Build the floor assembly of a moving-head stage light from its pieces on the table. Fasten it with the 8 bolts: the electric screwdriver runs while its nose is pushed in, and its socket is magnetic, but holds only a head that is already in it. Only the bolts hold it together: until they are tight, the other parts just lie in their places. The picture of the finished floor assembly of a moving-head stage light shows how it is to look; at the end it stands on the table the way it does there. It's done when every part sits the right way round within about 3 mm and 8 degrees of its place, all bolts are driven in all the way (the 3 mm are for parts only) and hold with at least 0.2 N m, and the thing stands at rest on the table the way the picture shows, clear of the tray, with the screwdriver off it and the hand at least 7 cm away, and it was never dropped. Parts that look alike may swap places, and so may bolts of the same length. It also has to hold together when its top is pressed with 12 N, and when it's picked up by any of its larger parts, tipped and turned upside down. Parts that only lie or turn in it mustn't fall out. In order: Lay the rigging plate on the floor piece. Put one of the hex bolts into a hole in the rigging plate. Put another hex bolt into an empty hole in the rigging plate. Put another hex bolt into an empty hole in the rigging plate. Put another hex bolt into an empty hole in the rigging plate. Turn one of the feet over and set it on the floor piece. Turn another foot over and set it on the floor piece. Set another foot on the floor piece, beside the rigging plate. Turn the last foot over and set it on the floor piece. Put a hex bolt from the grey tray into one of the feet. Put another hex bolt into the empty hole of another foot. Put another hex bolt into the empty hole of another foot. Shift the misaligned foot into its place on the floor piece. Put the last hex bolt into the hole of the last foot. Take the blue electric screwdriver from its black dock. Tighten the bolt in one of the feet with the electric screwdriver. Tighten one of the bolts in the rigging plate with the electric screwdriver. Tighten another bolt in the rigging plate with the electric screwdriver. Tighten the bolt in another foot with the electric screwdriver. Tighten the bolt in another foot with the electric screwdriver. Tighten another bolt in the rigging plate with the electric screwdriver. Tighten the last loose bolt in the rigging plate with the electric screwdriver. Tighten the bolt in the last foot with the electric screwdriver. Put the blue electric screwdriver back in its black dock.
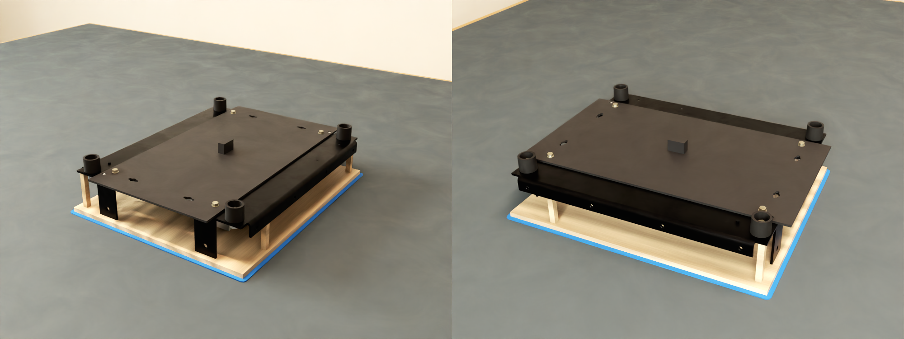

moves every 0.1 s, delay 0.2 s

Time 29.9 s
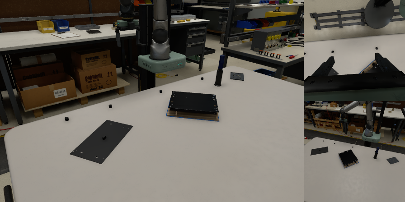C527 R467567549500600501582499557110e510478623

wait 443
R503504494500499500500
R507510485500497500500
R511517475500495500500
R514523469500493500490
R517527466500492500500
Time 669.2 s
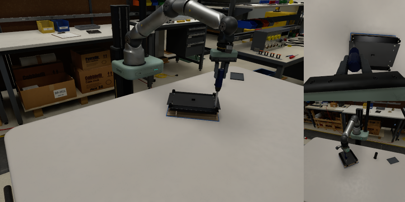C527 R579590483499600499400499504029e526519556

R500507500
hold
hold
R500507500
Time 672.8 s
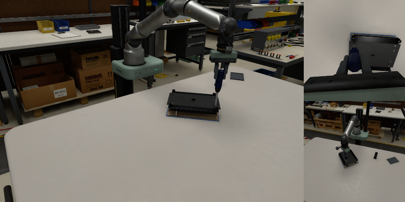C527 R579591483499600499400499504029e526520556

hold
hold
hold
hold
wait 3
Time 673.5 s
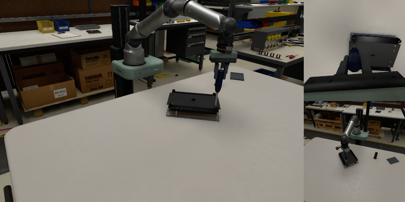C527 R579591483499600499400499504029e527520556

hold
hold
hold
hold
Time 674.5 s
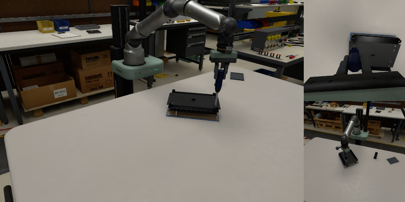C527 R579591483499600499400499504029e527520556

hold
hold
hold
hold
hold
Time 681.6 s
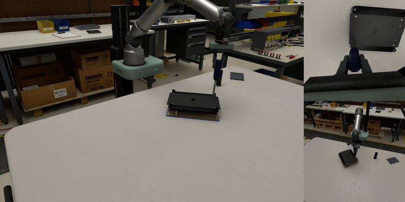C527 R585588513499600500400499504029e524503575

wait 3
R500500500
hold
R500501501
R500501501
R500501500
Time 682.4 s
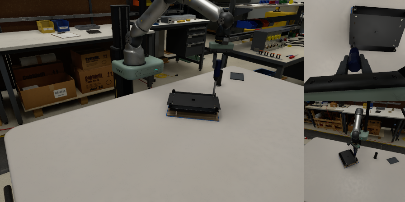C527 R585588513499600500400499504029e524503575

R500502500
R500502500
R500503501e503501503
hold
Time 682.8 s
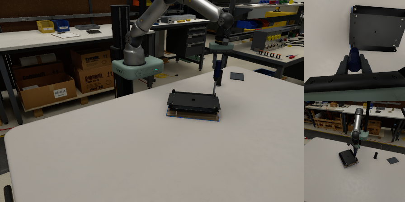C527 R585589513499600500400499504029e524503575

hold
R500501500
R500500499
R500500500
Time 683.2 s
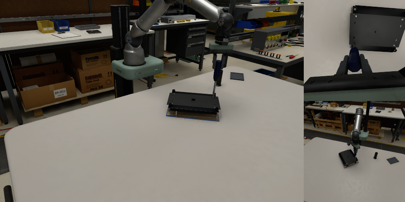C527 R585589514499600500400499504029e525503576

R500499501
hold
R500500500
hold
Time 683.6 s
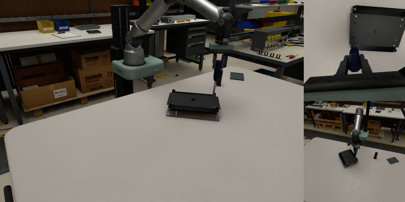C527 R585589514499600500400499504029e525503576

hold
hold
hold
hold
hold
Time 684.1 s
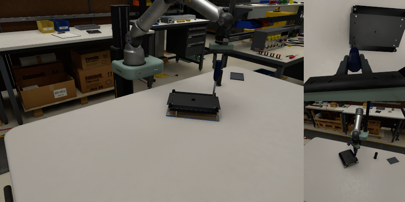C527 R585589514499600500400499504029e525503576

hold
R500501501
R500503501
R500504500
R500504500
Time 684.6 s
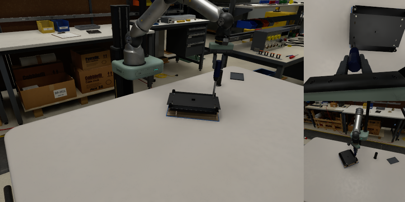C527 R585589514499600499400499504029e525503576

R500504500
R500505500
hold
hold
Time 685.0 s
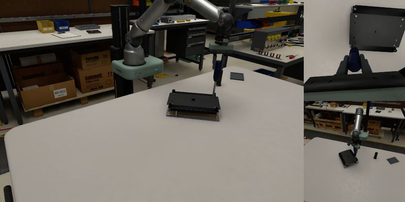C527 R585590514499600500400499504029e525503576

hold
hold
R500504500
hold
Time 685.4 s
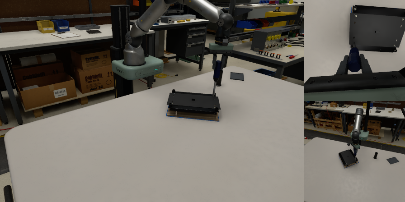C527 R585590514499600500400499504029e525503576

hold
R500505500
hold
hold
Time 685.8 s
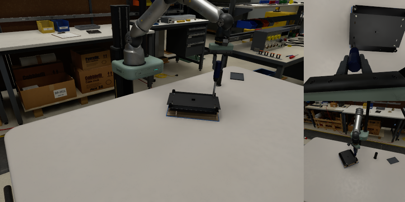C527 R585590514499600500400499504029e525503575

hold
hold
hold
hold
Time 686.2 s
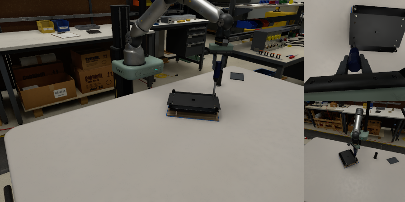C527 R585590514499600500400499504029e525503575

hold
hold
hold
hold
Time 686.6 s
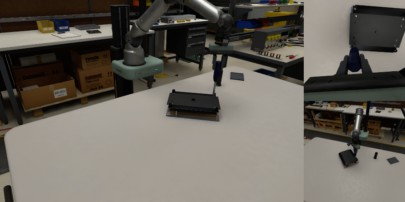C527 R585590514499600500400499504029e525503575

hold
hold
R500505500
hold
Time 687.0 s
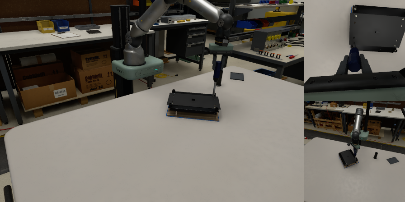C527 R585590514499600500400499504029e525503575

hold
hold
R501505500
hold
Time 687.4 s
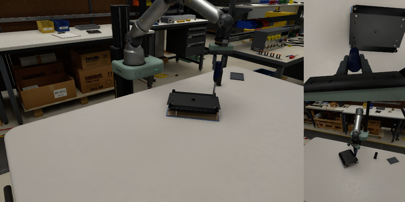C527 R585590514499600500400499504029e525503575

hold
R500505501
hold
hold
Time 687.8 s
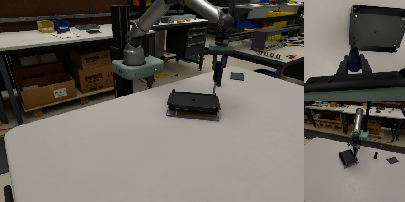C527 R585591514499600500400499504029e525504575

R500505500
hold
hold
R500506500
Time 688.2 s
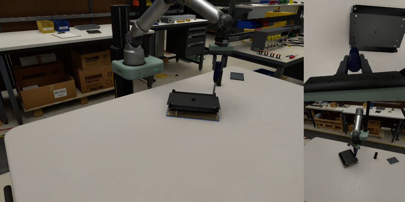C527 R585591514499600499400499504029e525503575

hold
hold
hold
hold
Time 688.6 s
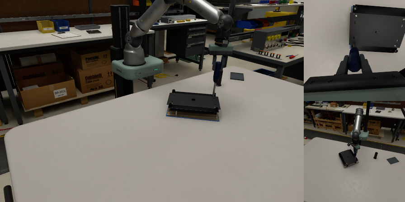C527 R585591514499600500400499504029e525503575

hold
hold
hold
hold
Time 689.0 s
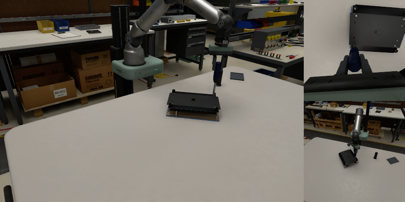C527 R585591514499600500400499504029e525503575

R500506500
hold
hold
hold
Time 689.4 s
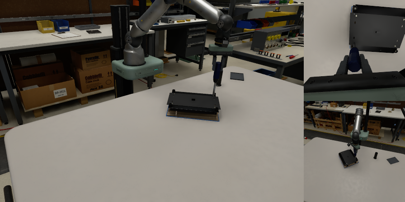C527 R585591514499600500400499504029e525504575

hold
hold
hold
hold
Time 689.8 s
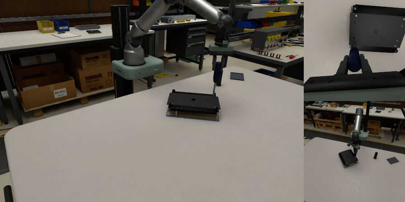C527 R585591514499600500400499504029e525504575

hold
hold
hold
hold
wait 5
